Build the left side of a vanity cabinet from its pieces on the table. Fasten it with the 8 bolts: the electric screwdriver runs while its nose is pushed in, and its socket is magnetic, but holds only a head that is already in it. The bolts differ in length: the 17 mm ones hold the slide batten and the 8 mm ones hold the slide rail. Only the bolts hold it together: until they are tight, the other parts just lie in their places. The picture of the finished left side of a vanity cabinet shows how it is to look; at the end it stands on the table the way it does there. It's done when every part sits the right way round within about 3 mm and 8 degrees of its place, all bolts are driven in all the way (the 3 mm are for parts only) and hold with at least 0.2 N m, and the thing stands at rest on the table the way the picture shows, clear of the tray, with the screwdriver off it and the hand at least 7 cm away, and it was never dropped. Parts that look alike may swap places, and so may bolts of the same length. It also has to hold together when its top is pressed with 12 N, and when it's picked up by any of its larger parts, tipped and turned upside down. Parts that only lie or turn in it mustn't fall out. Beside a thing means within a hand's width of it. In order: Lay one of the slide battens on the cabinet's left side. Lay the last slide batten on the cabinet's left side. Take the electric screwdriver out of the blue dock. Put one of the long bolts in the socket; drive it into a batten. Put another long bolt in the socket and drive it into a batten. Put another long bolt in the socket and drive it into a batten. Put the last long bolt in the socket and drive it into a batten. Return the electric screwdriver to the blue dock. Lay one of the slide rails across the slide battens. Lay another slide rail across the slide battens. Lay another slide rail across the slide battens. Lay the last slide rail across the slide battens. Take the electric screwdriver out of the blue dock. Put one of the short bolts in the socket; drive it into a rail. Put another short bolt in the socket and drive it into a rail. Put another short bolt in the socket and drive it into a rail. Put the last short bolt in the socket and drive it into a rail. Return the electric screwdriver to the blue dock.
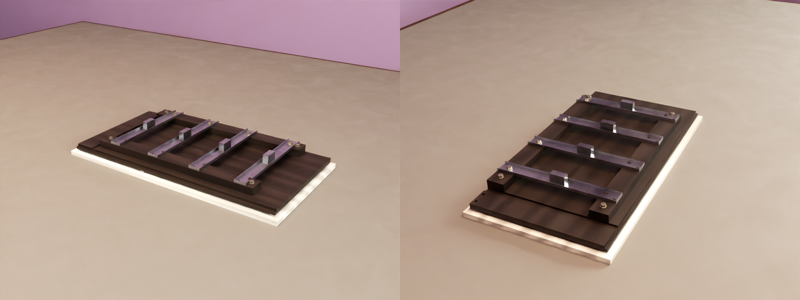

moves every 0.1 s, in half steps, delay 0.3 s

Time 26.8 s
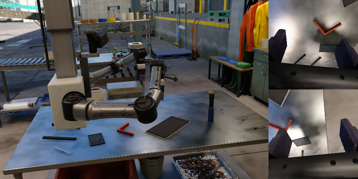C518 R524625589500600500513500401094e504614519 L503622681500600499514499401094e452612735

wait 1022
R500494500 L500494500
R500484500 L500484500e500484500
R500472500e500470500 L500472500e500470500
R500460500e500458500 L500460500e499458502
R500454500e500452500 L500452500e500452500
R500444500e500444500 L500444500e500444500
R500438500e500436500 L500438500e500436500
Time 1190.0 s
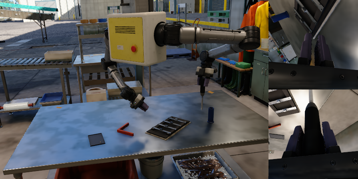C518 R598623628482596481572500431035e640545570 L509674662573567487440572534010e442600728

L472508460477488524500
L469508455477488524500
L468508453477488524500
L468508453478486526500
L466508452480486527500e508516484
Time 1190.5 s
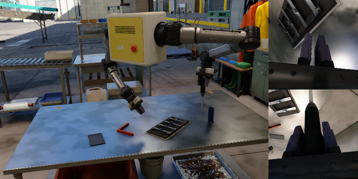C518 R599624628482596481572500431035e640545570 L502676651559577476423562510010e443602727

R500498500 L464508451480486527500
L462508451482486528500
L459510447482486528500
L460508444484484528500
L459510443486484529500e502524469
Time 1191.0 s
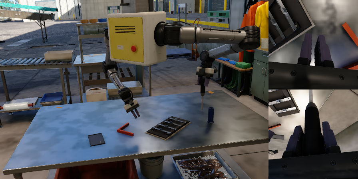C518 R599623628482596481572500431035e640545570 L492678637543584467410541488010e443606722

L459510443486484529500
L459510443486484527500
L460510446489486526500
L468508457491490520500
L481504474495494513500
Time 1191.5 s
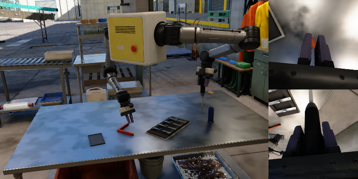C518 R599623628482596481572500431035e640545570 L481680622526588459406513470010e443612714

L491502488
L497500497499500502500
R500498500
hold
hold
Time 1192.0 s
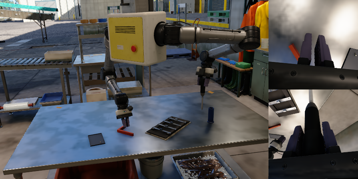C518 R599623628482596481572500431035e640545570 L475682613517588456407499463010e441616707

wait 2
B499501500
B492506504
B481514510
B470524515
B462532519
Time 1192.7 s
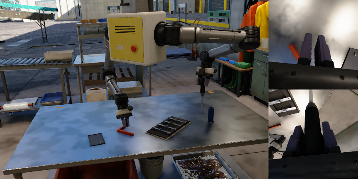C518 R598623628482597481572500431035e640545570 L475682614516588456407499463010e441616707

B457536522
B457536523
B461534521
B469529517
B479521512
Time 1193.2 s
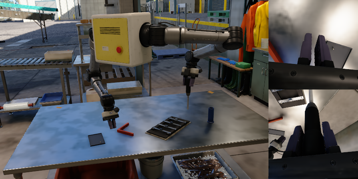C518 R573623631483596480577500436035e621545576 L450682609519588457410499457010e414616701

B490510506
hold
hold
hold
hold
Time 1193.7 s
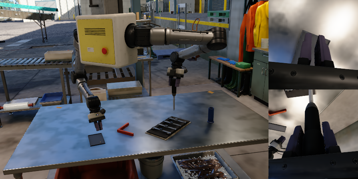C518 R554624634484596479580500439035e602545581 L433682605521588458412499452010e389616694

hold
hold
hold
hold
hold
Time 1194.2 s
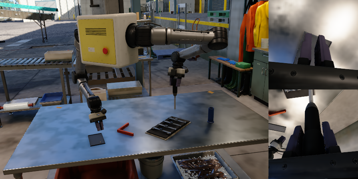C518 R555623634484596479579500439035e603545581 L434682605521588458412499453010e390616694

hold
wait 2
R500502500
R500510500
R500522500
R500540500
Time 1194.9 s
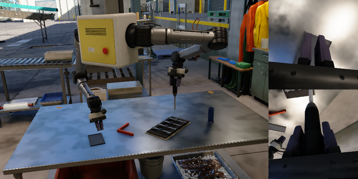C518 R555623634484596479580500439035e603545581 L434682605521588458412499453010e390616694

R500552500
R500558500
R499560502
R499560502
R500560500e493528521
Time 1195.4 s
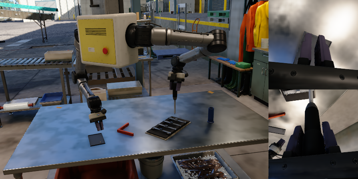C518 R555632634484596479580500439035e602549583 L434682605521588458412499453010e390616694

R498558499
R500550500501500498500
R500534500
R502518501
R500506500
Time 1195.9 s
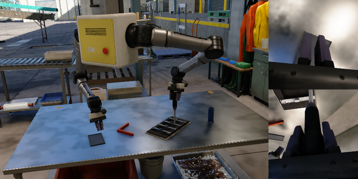C518 R555649634484596479580500439035e600558588 L434682605521588458412499453010e390616694

hold
hold
hold
R502498501
hold
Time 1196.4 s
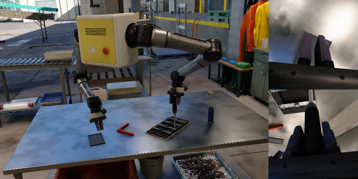C518 R555655634485597479579500439035e599561590 L434682605521588458412499453010e390616694

hold
hold
hold
hold
hold
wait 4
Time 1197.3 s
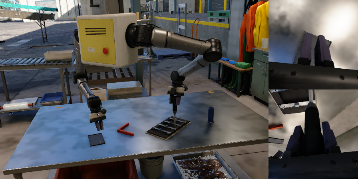C518 R555655634485597479579500439035e599561590 L434682605521588458412499453010e390616694

hold
hold
hold
hold
hold
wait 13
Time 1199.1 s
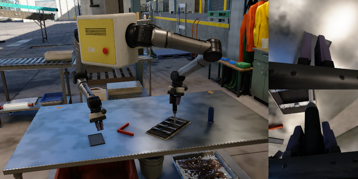C518 R555655634485597479579500439035e599561590 L434682605521588458412499453010e390616694

hold
hold
hold
hold
hold
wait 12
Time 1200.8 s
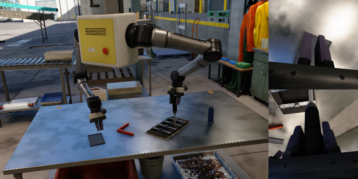C518 R555655634485597479579500439035e599561590 L434682605521588458412499453010e390616694

hold
hold
hold
hold
hold
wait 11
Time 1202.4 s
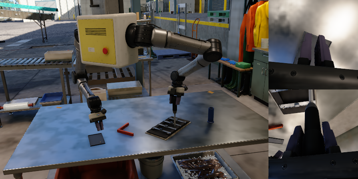C518 R555655634485597479579500439035e599561590 L434682605521588458412499453010e390616694

hold
hold
hold
hold
hold
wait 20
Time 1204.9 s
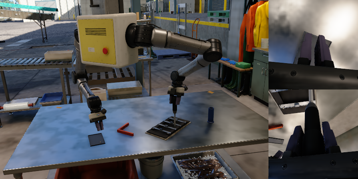C518 R555655634485597479579500439035e599561590 L434682605521588458412499453010e390616694

hold
hold
hold
hold
hold
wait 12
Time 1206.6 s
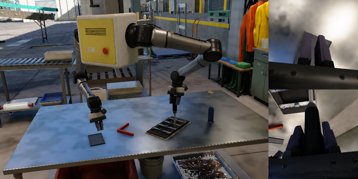C518 R555655634485597479579500439035e599561590 L434682605521588458412499453010e390616694

hold
hold
hold
hold
hold
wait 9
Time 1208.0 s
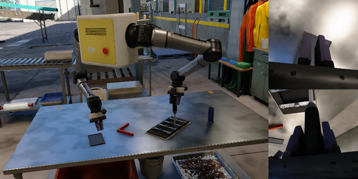C518 R555655634485597479579500439035e599561590 L434682605521588458412499453010e390616694

hold
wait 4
R500500500
R499502497
R497506497
R495508496
